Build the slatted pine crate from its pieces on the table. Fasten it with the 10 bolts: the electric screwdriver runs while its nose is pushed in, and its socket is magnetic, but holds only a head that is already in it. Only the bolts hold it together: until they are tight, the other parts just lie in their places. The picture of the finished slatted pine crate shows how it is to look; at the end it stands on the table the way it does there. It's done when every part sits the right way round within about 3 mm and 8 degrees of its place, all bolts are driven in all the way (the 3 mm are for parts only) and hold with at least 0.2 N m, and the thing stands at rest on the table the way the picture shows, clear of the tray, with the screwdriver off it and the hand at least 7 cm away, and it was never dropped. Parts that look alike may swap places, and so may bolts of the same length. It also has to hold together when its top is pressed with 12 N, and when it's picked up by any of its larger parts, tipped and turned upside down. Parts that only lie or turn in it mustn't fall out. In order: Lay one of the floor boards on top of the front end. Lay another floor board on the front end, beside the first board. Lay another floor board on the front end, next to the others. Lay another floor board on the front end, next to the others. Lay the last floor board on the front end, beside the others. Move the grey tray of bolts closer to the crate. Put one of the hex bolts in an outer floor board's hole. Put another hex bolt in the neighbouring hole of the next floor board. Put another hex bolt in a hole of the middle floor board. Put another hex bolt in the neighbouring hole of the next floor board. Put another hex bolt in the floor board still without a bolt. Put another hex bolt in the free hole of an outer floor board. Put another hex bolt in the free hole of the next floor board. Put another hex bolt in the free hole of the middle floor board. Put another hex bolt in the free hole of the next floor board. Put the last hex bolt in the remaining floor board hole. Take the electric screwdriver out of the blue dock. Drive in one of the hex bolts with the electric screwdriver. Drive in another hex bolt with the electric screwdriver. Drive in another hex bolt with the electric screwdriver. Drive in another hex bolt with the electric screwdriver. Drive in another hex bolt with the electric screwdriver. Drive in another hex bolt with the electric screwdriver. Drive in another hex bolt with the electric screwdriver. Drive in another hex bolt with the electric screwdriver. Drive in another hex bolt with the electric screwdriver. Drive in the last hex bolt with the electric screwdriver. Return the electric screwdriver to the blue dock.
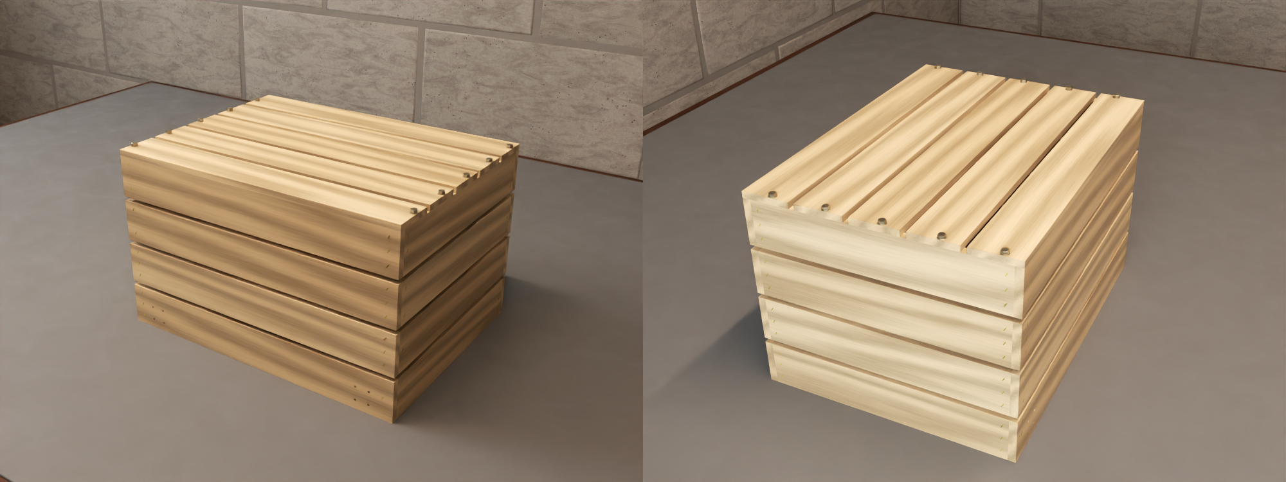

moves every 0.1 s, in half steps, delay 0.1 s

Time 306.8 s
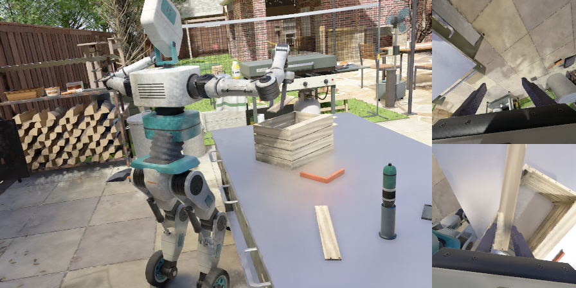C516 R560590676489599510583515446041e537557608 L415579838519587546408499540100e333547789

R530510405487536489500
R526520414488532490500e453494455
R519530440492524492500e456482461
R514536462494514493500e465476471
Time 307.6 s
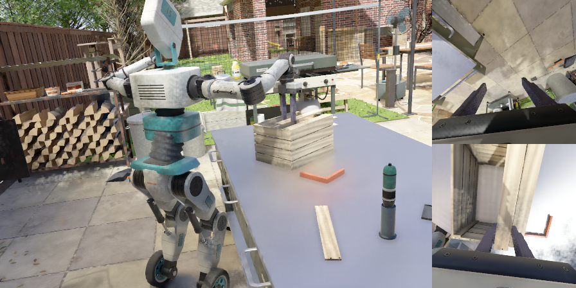C516 R567600653500600500563500422041e523553596 L415579838519586546408499540100e333547789

hold
hold
hold
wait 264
R500502500498502498500e498490498
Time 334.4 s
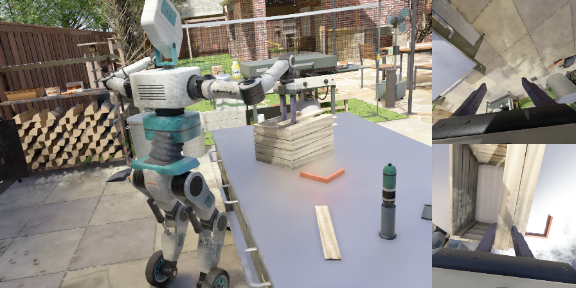C516 R567600653500600501563501422041e523553596 L415579838519586546408499540100e333547789

R498508500495502495500
R498510500492500493500e498484498
R500512500495500495500
R500512502497500497500
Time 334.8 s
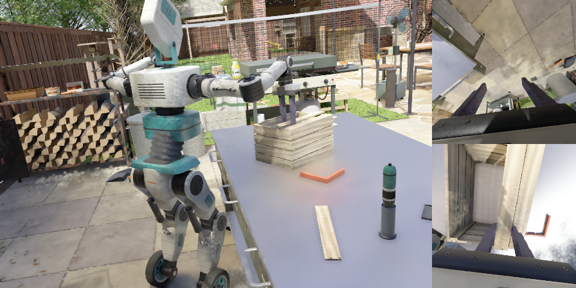C516 R567602653503600496562495422041e523550596 L415579838520586546408499540100e333546789

R500510500
R500506500
hold
hold
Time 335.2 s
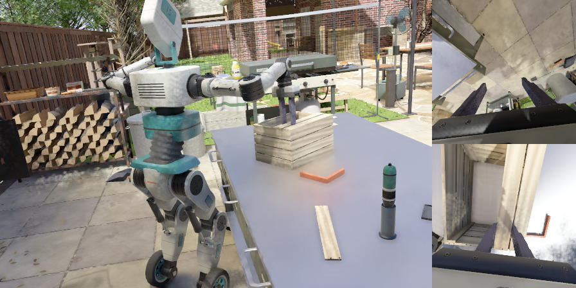C516 R567603653504600496562494422041e523550595 L415579838519586546408499540100e333546789

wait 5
R500502500500500500515
R500502500500500500509
hold
hold
hold
hold
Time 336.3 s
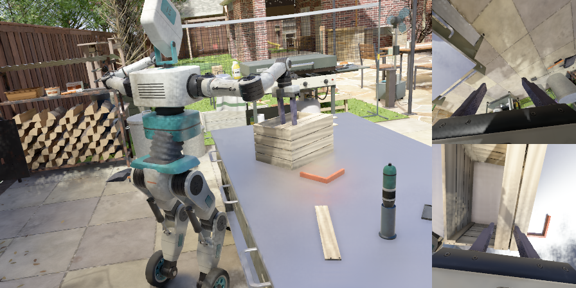C516 R567604653504600495562494422051e523550595 L415579838520586546408499540100e333546789

R500500500
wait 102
R500500500500500500505
R500486500
R500466502500498500500e505484503
R510456510498488498500e512472510 Le500500500
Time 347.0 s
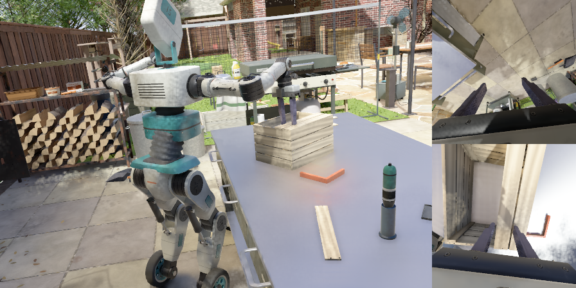C516 R567601653504600496562494422055e523549596 L415579838519586546408499540100e332545789

R523454520497472495500e522470518
R533466529494458493500e528480524 Le502506502
R543478537496448491507
R544490541494442491500
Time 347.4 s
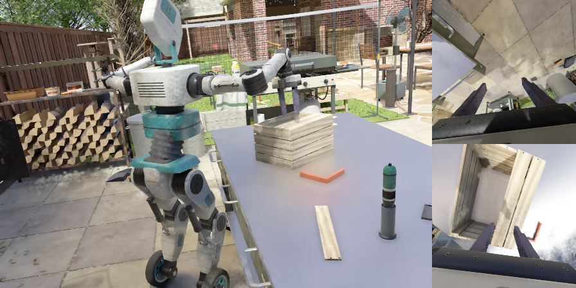C516 R573593658510599494579489440062e529544601 L415579838519586546408499540100e333546789

R546490541492442490500
R546492539489442488500
R548492541489442488500
R546492541487442489500
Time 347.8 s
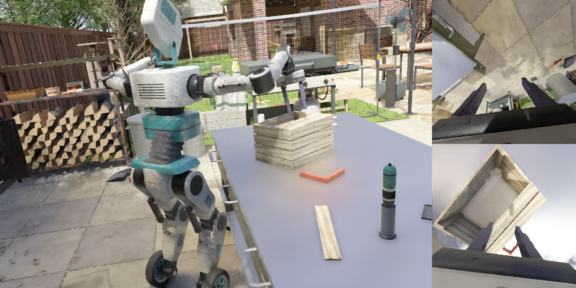C516 R582591666518598494595481475062e535545606 L415579838519586546408499540100e333546789

R546492539487444489500
R546492539485444489500
R546490539483444489500
R546490541481444488500
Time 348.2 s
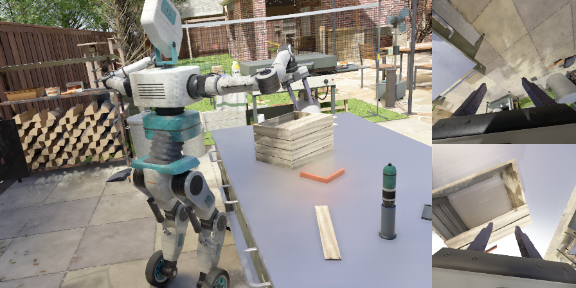C516 R592589675529596495594473520062e542548614 L415579838519586546408499540100e333546789

R546490541481446488500
R546490539479446488500
R546490539477446489500
R546490541475448489500e519506539
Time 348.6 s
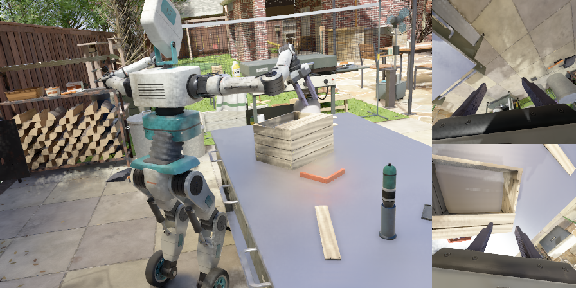C516 R602587684539592494574473561062e548551623 L415579838519586546408499540100e333546789

R546490541475448487500
R546490539473448488500
R544490539473450490500
R541490536475454489500
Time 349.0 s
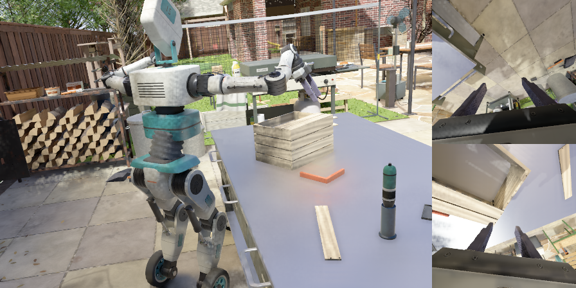C516 R612584693548587494542483589062e552553632 L415579838519586546408499540100e332545789

R536492531477462491500
R526494523482472492500
R518496518488480494500
R512496510493488497500
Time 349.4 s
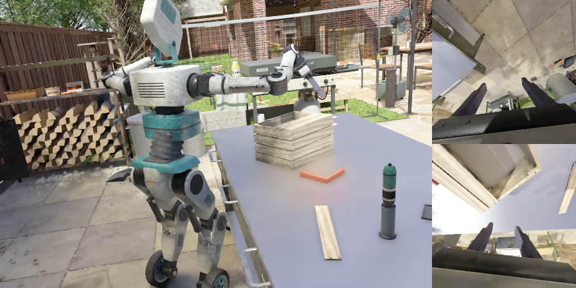C516 R619583700555583494513498599062e554554639 L415579838519586546408499540100e332545789

hold
hold
hold
hold
hold
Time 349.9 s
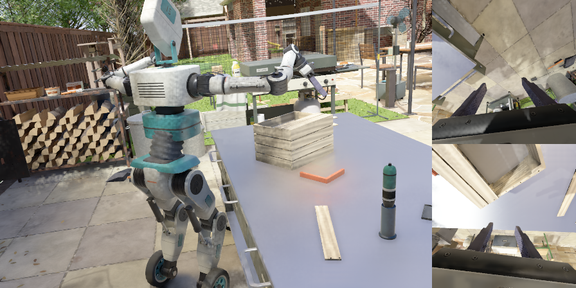C516 R621582702556582495508501600062e554554640 L415579838519586546408499540100e332545789

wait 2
B500500501
R498500509500498500500 L494500501 B500500509
R497500531500494500500e504496518 L475500499500496500500 B500500525
R492498565500490498500 L448500497500490500500e470512476 B500500542
R484500585500488498500e509502559 L433502492500488500500 B500500554
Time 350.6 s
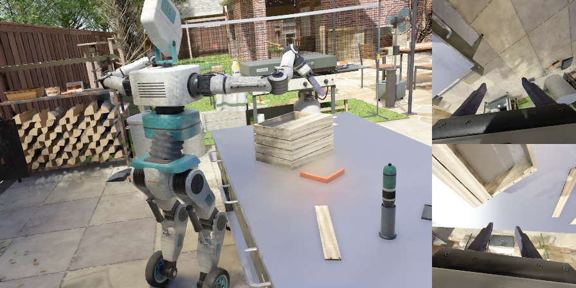C516 R619582716556583500500500600062e558554655 L404579837516586548406499533100e322546779

R479500581500490500500 L436502490500488500500e465514463 B500500562
R482496559502492500500e501496543 L454498488500492500500 B500500565
R487500534 L473500490498496500500 B500500562
R499498504 L496498499 B500500553
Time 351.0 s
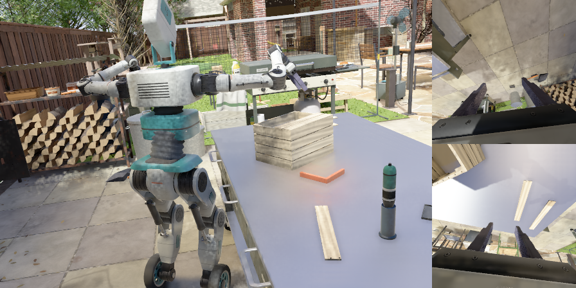C516 R603582768555582515474501596062e559554691 L363579827503586550400499507100e301549750

R513502475500502500500 L520500508500502502500 B500500541
R528502449500506500500 L541502518500508502500 B500500525
R538502430500510500500 L557500526500512500500e522486542
R541500425500512500500 L561500527500512500500
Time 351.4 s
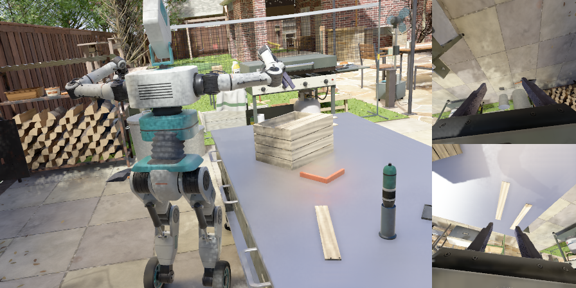C516 R596582781554582519466501594062e559554698 L352579822499586550400499499100e297548744

R534500439500510500500 L550500522500510500500
R517502465500506502500 L527500512
R505498487 L510500506
hold
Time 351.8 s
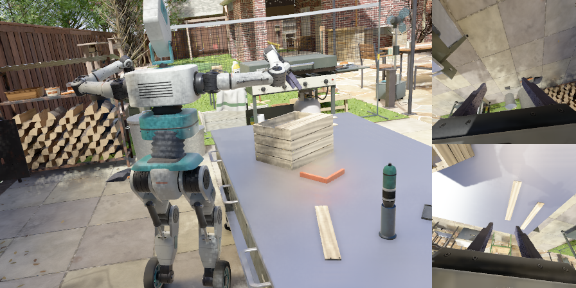C516 R603583768555582515473500596062e561552687 L363579827502587550400499506100e302546752

R502500498
L500500500
hold
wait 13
R502506502
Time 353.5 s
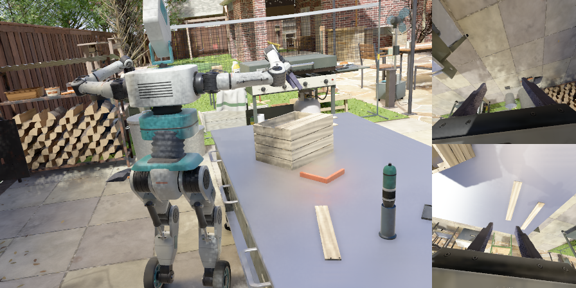C516 R603582768554582515473500596062e561552687 L363579827502586550400499506100e302546752

R510524506
R518546515
R526568523
R531584530
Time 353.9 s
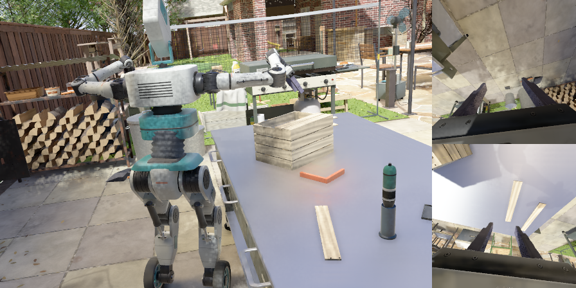C516 R606590770554583515473500596062e561553687 L363579827502586550400499506100e302546752

R532590532
R532592532
R534594533
R534594533
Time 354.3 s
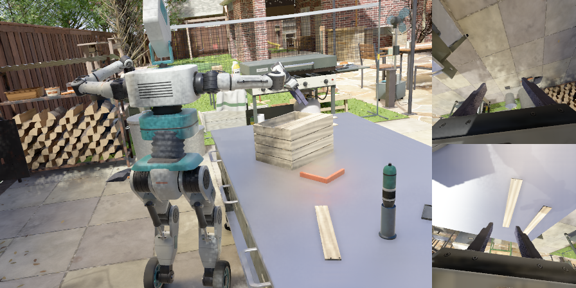C516 R613610777554583515473501596062e560559693 L363579827502586550400499506100e302546752

R534594531502500498500
R530590526
R520582518
R511568512
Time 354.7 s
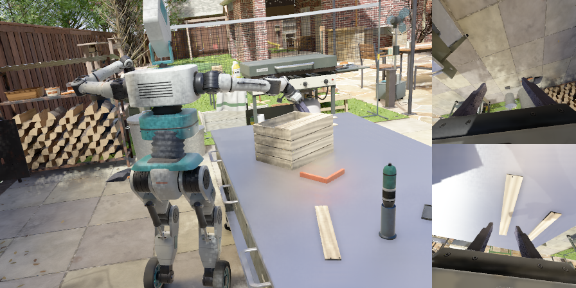C516 R620630783555582515473501596062e557566702 L363579827502586550400499506100e302546752

R505550505
R502532502
R500516500
R500504500500500500500
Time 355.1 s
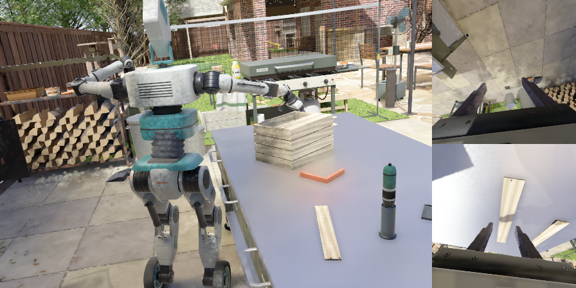C516 R621640784555582515473500596062e554570706 L363579827502586550400499506100e302546752

hold
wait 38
R500502500
R498512502
R497524505
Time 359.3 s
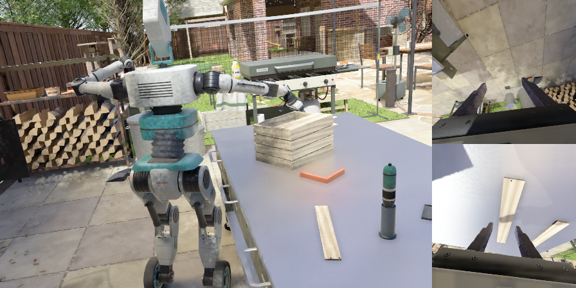C516 R621640784555582515473500596062e554571706 L363579827502586550400499506100e302546752

R497528505
R498524502
R500520500
R500518500
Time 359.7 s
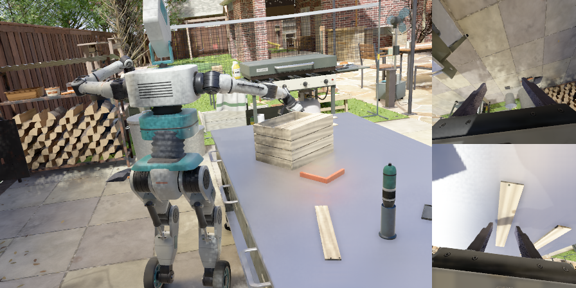C516 R620646785555582515473501596062e553573708 L363579827502586550400499506100e302546752

hold
R500504500
R500500500500500500460
R500500500500500500460
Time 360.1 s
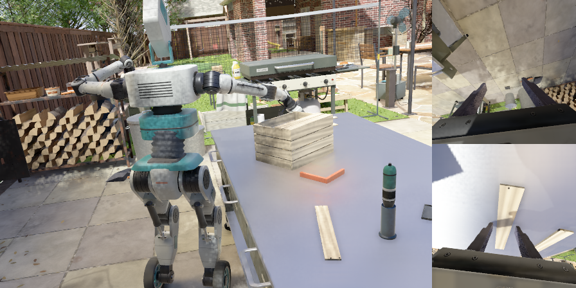C516 R620648785555582515473500596062e552574709 L363579827502586550400499506100e302546752

R500500500500500500460
R500500500500500500460
R500500500500500500490
R500500500500500500490
R500500500500500500490
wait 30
R500486500 L515502495498502492500
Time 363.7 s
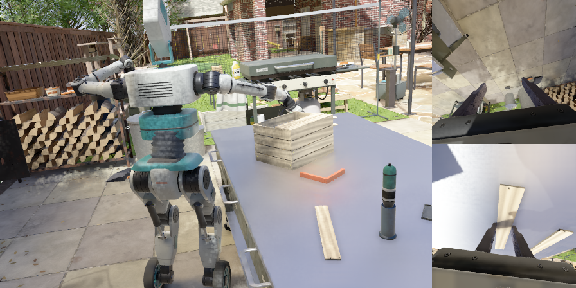C516 R620648785555582515473500596041e552574709 L363579827502586550400499506100e302546752

R500468500 L537502490498508480500
R496452499500498500500 L563504480495514466500
R485446499500496502500 L586506473492518457500
R467442501501490506500 L597506468491520449500
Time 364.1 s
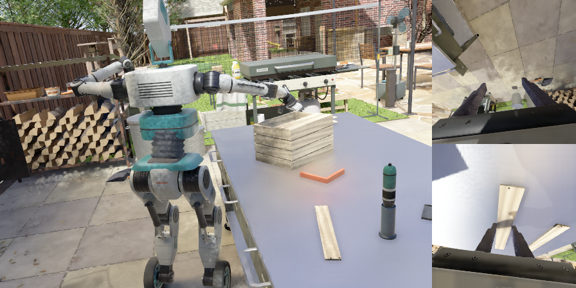C516 R620642785555582515472500596041e554571707 L371580824518586548402514512100e301547750

R445440502504482509500 L601506465490522447500
R427440502505478511500 L593502467489520451500
R416442502505474513500 L580498472490516457500
R411442504505472515500 L559498481493512467500
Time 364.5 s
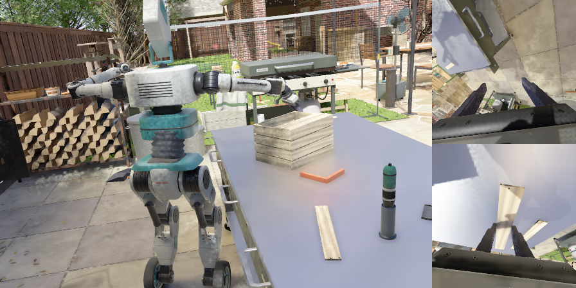C516 R606627786546585525459495591041e559564693 L394581816558574534419553524100e298550746

R411440506505472515500 L540500487495510477500
R411438506507472515500 L523500493497506486500
R409438506509472514500 L509500496499502494500
R409438504509472514500
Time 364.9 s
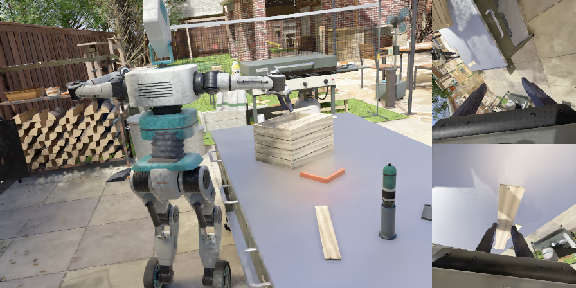C516 R589615786533587537444487582041e561559686 L401581814570565528429565527100e298551746

R409440504510472516500
R409440504512472516500
R407438506513472513500
R405436507513472513500
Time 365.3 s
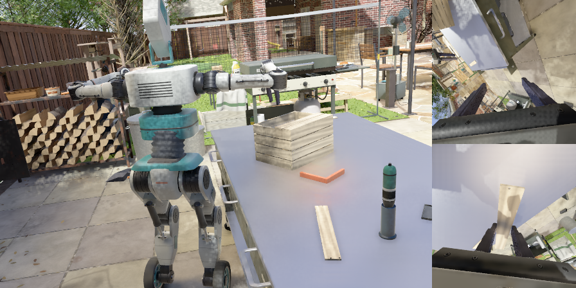C516 R567600787513586550429473565041e561555678 L401581814571565528429566527100e298551746

R405436507513472513500
R403438507516472515500
R403440507516472515500
R406440509517472513500
